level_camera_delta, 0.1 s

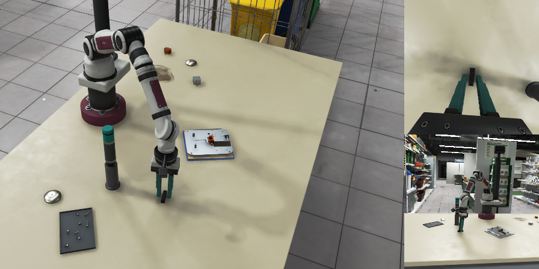R -48 1041 946, -1 100 -8, -99 0 13, 22. Camera 1820, 4 64 77, 100 -7 0

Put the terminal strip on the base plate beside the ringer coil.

R499502499500500500500
